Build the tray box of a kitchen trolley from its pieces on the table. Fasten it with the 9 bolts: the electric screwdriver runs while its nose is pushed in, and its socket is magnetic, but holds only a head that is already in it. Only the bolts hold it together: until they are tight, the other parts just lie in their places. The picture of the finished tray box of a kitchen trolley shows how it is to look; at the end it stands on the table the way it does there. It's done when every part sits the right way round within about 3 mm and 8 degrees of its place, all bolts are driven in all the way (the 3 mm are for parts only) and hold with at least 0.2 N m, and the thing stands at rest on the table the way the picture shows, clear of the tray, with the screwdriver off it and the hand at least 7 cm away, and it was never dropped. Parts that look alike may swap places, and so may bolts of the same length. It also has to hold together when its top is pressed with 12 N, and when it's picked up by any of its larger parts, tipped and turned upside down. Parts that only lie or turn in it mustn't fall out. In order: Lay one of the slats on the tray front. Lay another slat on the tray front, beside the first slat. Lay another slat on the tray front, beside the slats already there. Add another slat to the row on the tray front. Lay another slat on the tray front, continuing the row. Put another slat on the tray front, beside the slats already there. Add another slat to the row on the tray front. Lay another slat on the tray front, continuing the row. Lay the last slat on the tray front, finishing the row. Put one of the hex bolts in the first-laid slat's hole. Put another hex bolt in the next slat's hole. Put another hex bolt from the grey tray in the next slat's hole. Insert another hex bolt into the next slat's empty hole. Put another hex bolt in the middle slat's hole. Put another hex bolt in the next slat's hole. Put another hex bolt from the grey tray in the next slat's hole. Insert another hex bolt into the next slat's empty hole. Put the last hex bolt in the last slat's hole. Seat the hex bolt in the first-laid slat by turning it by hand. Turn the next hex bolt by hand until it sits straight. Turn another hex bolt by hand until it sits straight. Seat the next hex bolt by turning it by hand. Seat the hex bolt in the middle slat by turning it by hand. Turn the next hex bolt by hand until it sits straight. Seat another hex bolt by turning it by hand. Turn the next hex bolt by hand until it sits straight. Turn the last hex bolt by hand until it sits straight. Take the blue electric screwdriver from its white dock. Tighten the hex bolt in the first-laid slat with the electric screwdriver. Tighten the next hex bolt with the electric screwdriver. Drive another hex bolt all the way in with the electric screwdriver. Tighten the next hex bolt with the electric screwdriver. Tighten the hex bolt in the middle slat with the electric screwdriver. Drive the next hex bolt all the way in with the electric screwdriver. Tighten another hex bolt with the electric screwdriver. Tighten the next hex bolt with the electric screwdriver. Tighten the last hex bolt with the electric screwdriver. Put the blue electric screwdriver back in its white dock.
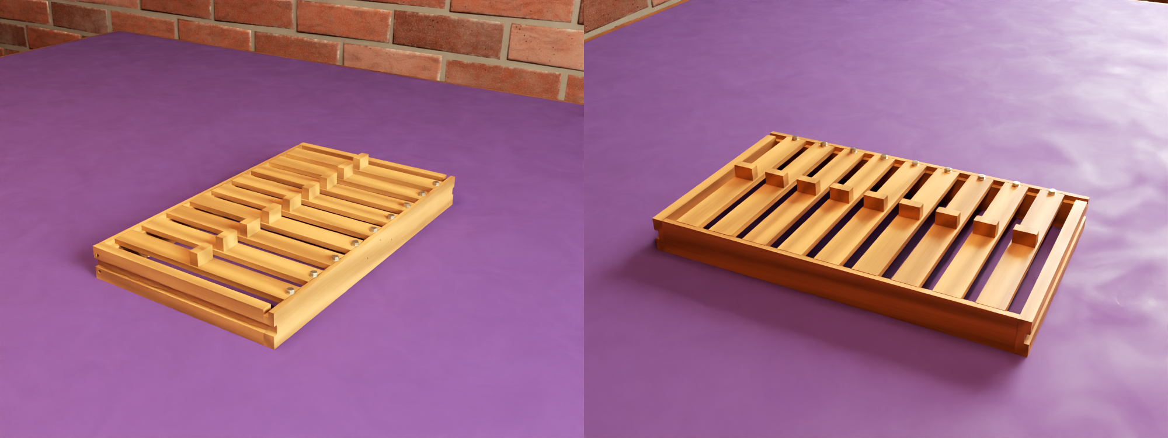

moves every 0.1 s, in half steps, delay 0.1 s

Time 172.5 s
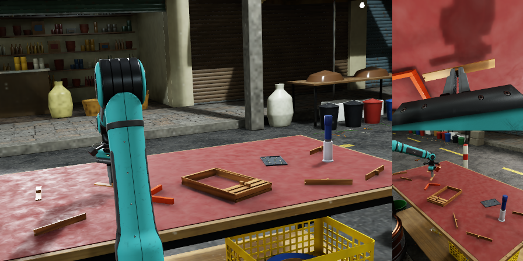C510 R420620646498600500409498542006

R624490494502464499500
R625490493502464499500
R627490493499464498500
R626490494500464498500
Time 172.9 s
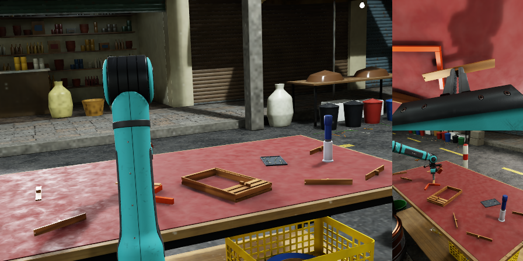C510 R442619645497600500402497521006

R625490494500464498500
R624490493500464500500
R626490494500464500500
R626490495500464500500
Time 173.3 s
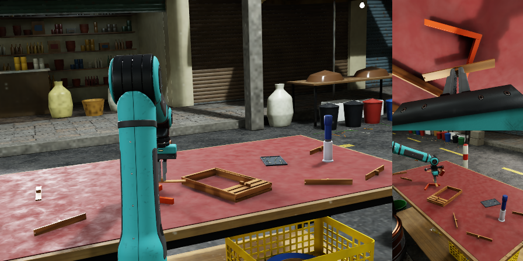C510 R465618644497600499400497498006

R624492496500464500500
R625492495500464500500
R624494496500464498500
R626492495500464498500
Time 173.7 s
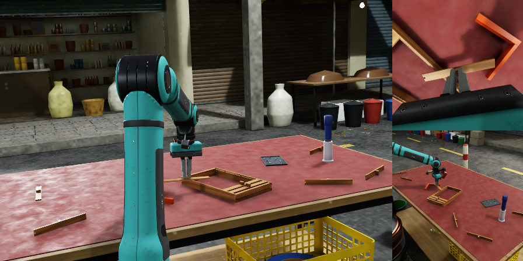C510 R488617644496600499403496476006

R624492494498464499500
R625490493498464499500
R622490492498464499500
R616492494501466498500
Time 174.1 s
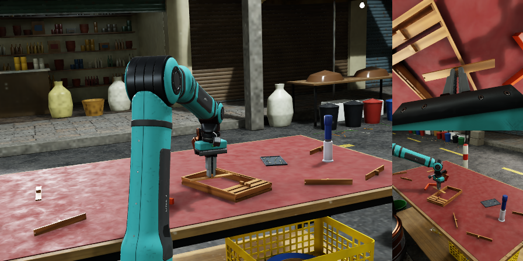C510 R510616643496600498411496454006

R604500494501470498500
R588510496501476498500
R557520495498484499500
R527526498
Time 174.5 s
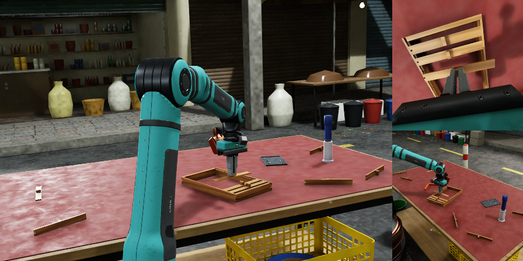C510 R529617643497600498421496439006

R507518498
R500506497501500498500
hold
hold
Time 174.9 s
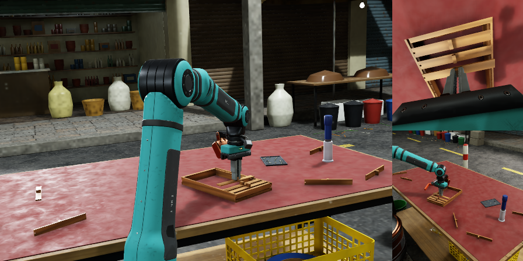C510 R531620643497600497422496438006

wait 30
R498500499
R497502498
R497504498
R497504498
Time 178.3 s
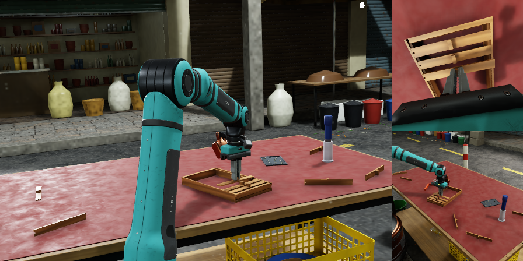C510 R530621643497600497422496438006

R500504500
R503504500
R504502501
R503502500501500498500
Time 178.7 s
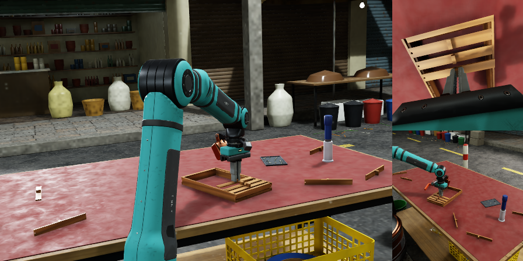C510 R530622643497600497422496438006

R500502500502500497500
R498504499504500495500
hold
hold
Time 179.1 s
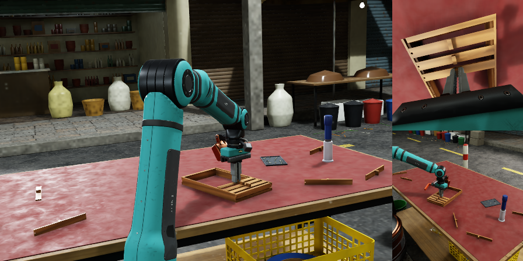C510 R531623643499600498422498438006

hold
hold
hold
hold
hold
hold
hold
hold
hold
R500498497
hold
hold
R500498497500500500500
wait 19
R500498497
R501498496
hold
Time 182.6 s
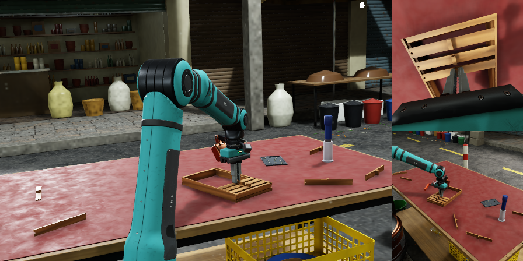C510 R531623643500600499422499438006

hold
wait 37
R500498497500500500514
hold
hold
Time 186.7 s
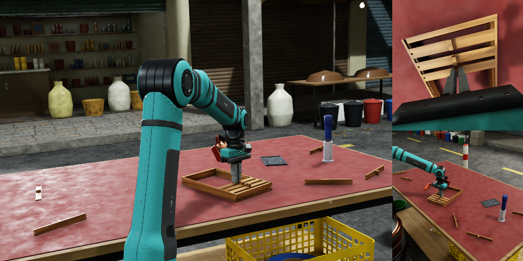C510 R531623643500600499422499437011

hold
R498494499
R497484497
R492470494
R473456486500500497500
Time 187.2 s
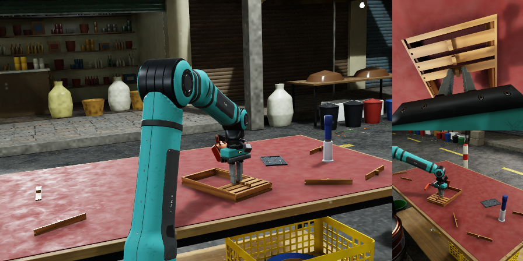C510 R531623643500600499422499437020

R449448477497500495503
R424444467494498495500
R410446461492498494500
R399452457491498492500
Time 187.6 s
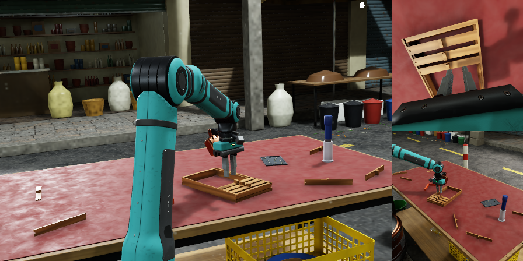C510 R523615640502600497422500437023

R392458456491498492500
R386466453491498492500
R385474451489498491500
R382480451489500491500
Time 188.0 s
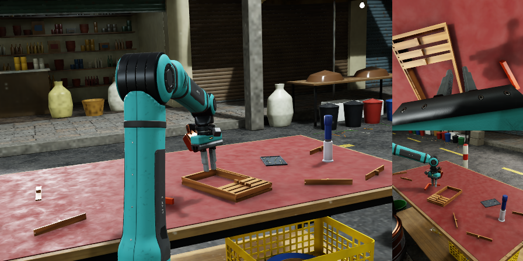C510 R504607632507599492423500436023

R380488450488500493500
R382490448490498494500
R383494446490498494500
R382494448490498494500
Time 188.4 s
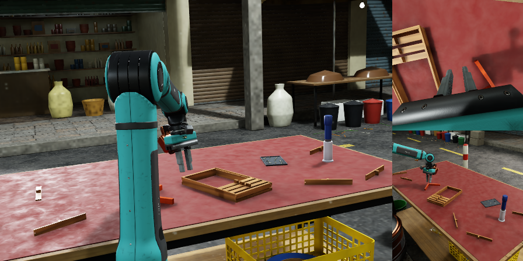C510 R486605624513598486423501436023

R381498451488498492500
R381500451488498492500
R382502450489498491500
R382502450491500492500
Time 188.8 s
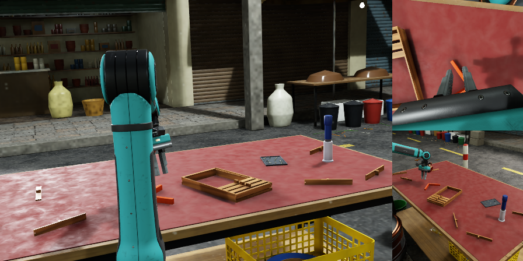C510 R462604615519596479425500434023

R379504450490500494500
R379506449490500494500
R379508449488498492500
R382508449488498492500
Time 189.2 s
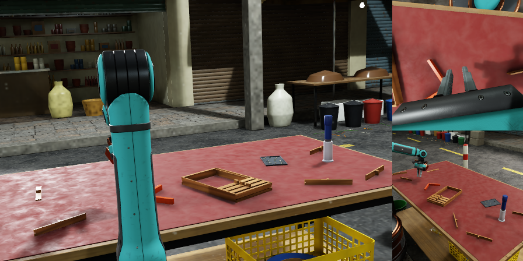C510 R444605607524594474425501434023

R381510450488498492500
R383514451490500493500
R382520449490500493500
R385526451490500493500
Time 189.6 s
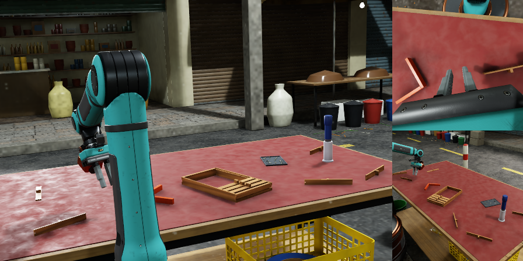C510 R420607597531590468426501432023

R386532452490498493500
R389540455490498493500
R391548456490500493500
R403552457490500493500
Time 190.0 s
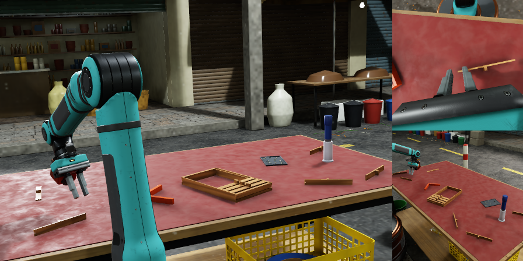C510 R400613588536586463427501431023

R416552461491500495500
R445546467
R471536475
R493524485497502500500
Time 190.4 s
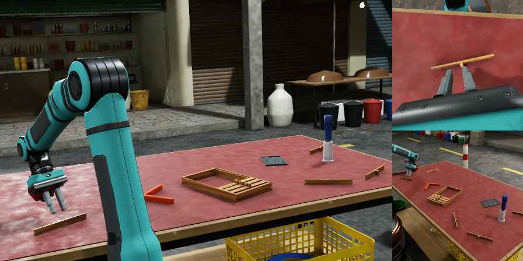C510 R384622581540582459428501431023

hold
hold
hold
hold
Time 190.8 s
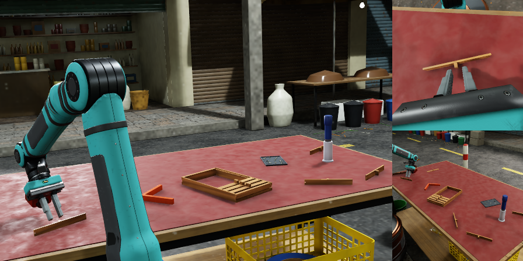C510 R383625580540582458427500431023

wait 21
R507504496
R513514493
R515518490
R512518490
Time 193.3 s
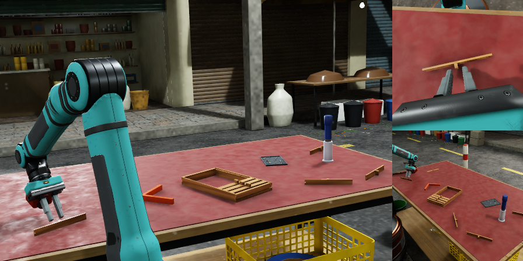C510 R384626579540582458427500431023

R508510491
R505506494
hold
hold
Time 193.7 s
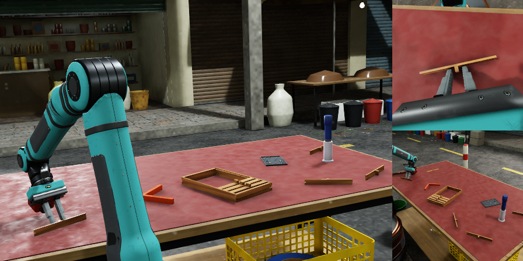C510 R385629578540582458427500431023

R501498499501500501476
hold
hold
hold
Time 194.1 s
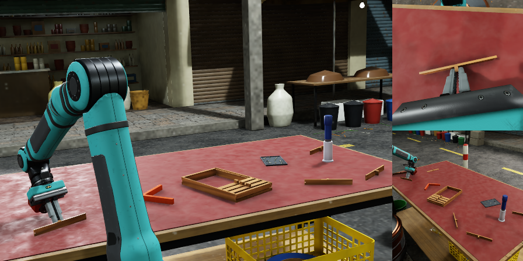C510 R386629578539582458427500431007

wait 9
R501492499
R503478500
R513464504501506501500
R533458515509520505500
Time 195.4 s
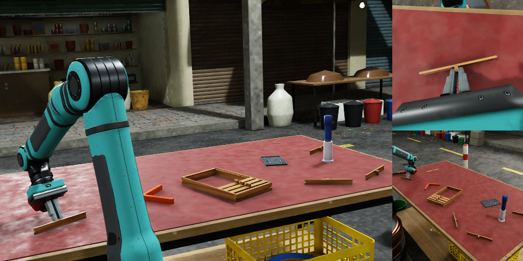C510 R386627578539582458427500432006

R559464527515538511500
R584472541522552514500
R601482549528562516500
R608486553532568513500
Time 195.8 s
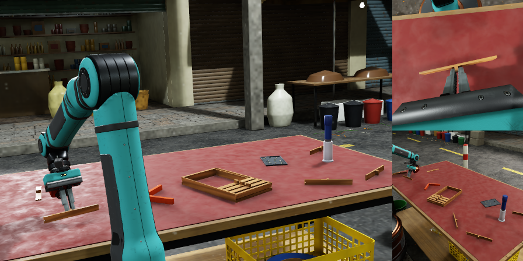C510 R396622583523588459413500451006

R609488554535570511500
R610490555537572505500
R612492556539572501500
R614492556539572497500
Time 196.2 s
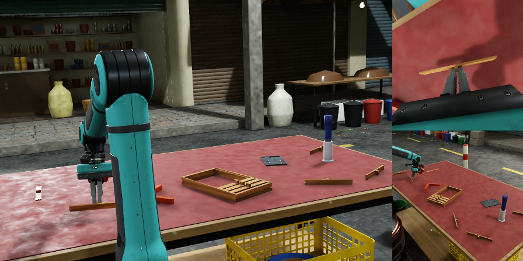C510 R416620593502596472400500494006

R614492557538570492500
R613492556537570488500
R611490557535572484500
R611490557533572480500
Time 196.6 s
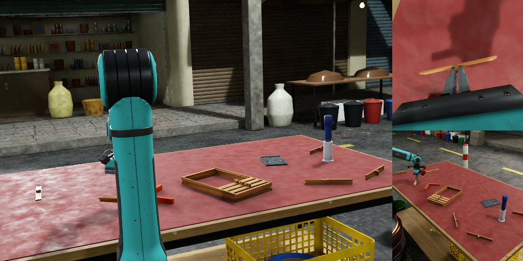C510 R436619603499600494407501538006

R611490556531572476500
R611492553528572473500
R611490552525572470500
R610490553521572467500
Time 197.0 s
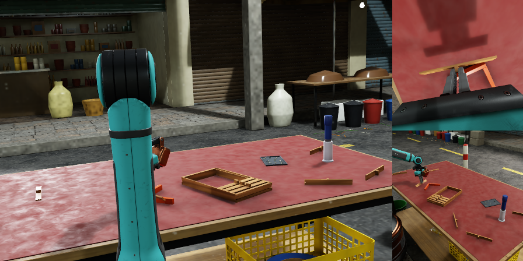C510 R456618613513599509434502575006

R610490554517572465500
R611490557513572463500
R610490556509572462500
R612488557506572462500
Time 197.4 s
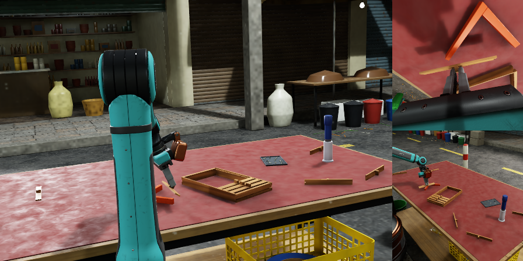C510 R476616623537593507474503596006

R611488554502572462500
R613490555498572462500
R613490556491572460500
R613492558487572461500
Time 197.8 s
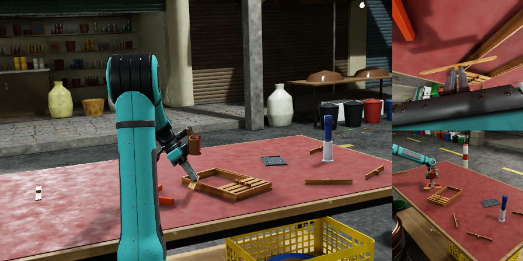C510 R496615633555582487519503598006

R611492555485572465500
R607492551481572467500
R598496546481566472500
R583504538480556477500
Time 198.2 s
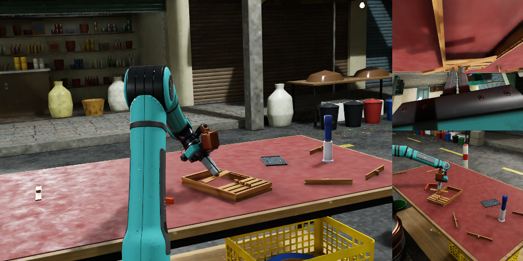C510 R516614643557567453560504580006

R561512530483542483500
R535522516489524489500
R515524508
R503516500500502497500
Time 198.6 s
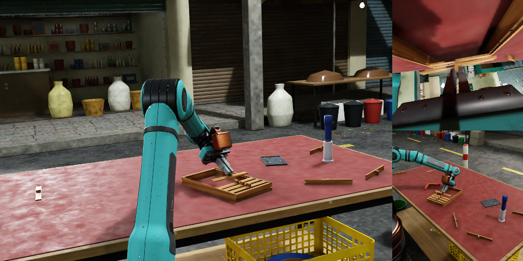C510 R526617648550557435578504563006

hold
hold
hold
hold
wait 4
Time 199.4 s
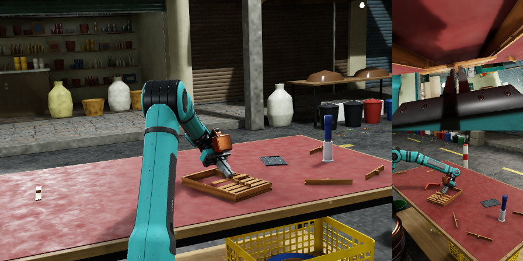C510 R526618648550557435578503563006

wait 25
R498498499
R497500497
R497504497502500501500
R497504497
R498504499
R502502501
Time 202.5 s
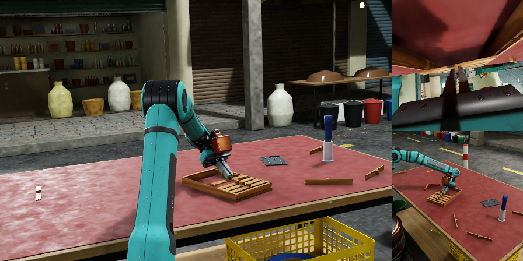C510 R526619648550558435578504563006

R503502500
R503502500501500498500
R501502498504500495500
R498504499
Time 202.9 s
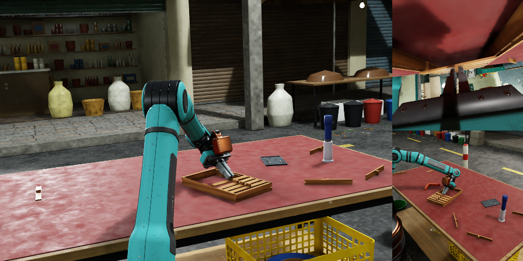C510 R526620649550558435578503562006

R498502499504500495500
hold
hold
hold
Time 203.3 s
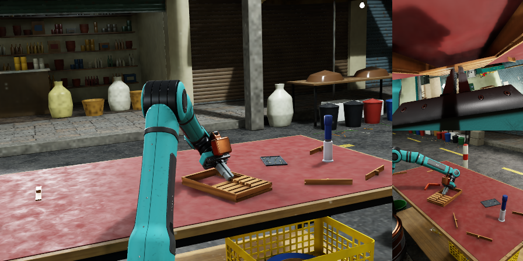C510 R526621649551558436578500562006

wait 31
R500498497500500500514
hold
hold
hold
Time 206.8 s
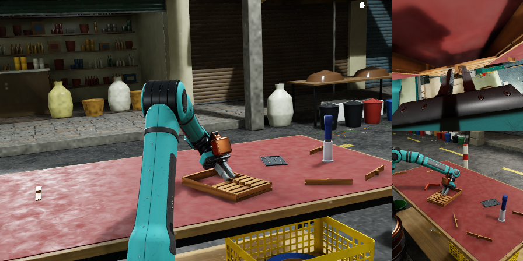C510 R526621649551557436578500562020

R500496497
R497484497
R491470498502498501500
R469460501505494504500
R442460505508488506503
R412464506509484508500
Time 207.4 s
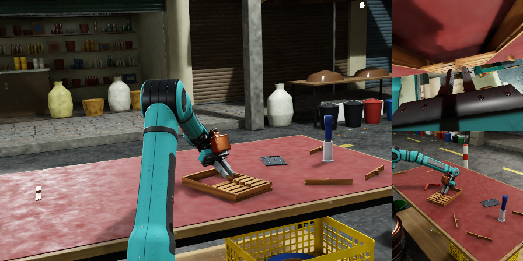C510 R525618649551558437577500563020

R395466505512480510500
R384470506513478512500
R380476506512476514500
R375482509511476514500
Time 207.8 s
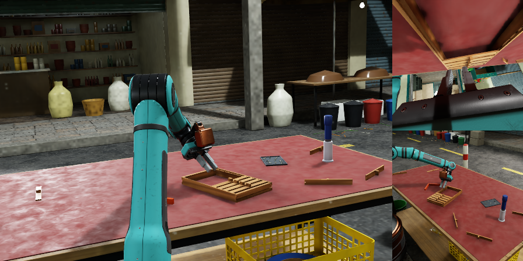C510 R507612650555565448569500572023

R373486508512478516500
R373488506513478515500
R372492507512478516500
R373496507510476517500
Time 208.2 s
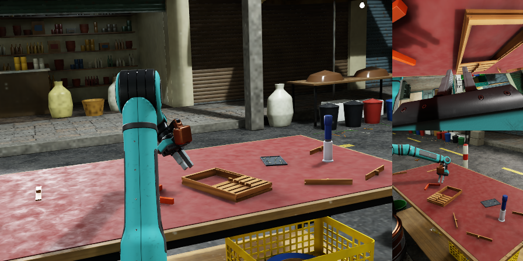C510 R485609652555573460558500581023

R373498507509476518500
R373500507509476518500
R373498506510476517500
R374500508510476520500
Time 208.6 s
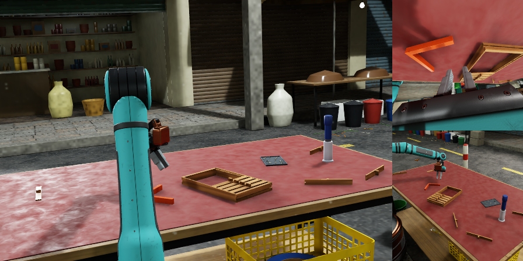C510 R465609654553580472547500588023

R376500508508478518500
R376502508506478519500
R375502508505476519500
R374502507504476520500
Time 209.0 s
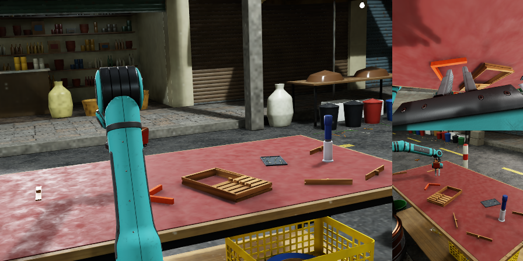C510 R440609656547587484532500595023

R373502508506476521500
R374504509505476519500
R375504508504476520500
R373504508501476520500
